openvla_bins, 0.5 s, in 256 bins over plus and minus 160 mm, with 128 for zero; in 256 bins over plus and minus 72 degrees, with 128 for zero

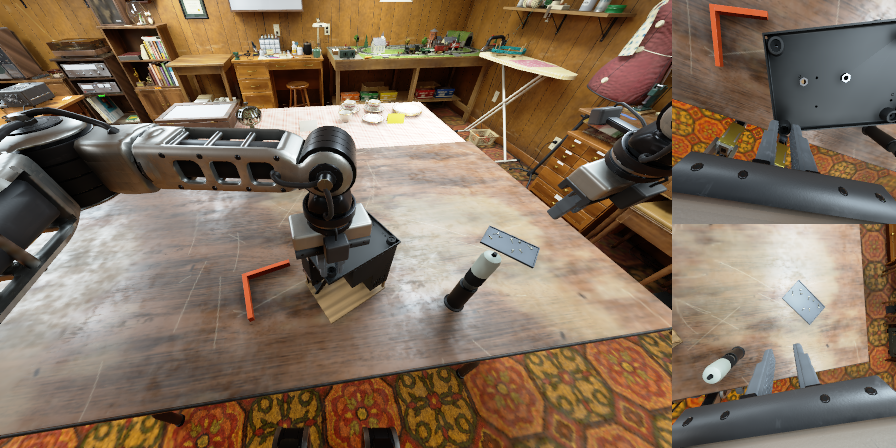R 423 -28 411, 16 44 89, 95 -32 -1, 27. L -9 76 398, 0 70 72, 97 -19 18, 18. Base. Head 0 46. Camera 560, 0 -70 -72

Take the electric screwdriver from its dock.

128 128 128 128 128 128 62 128 134 134 128 128 128 28 128 128 128 128 128
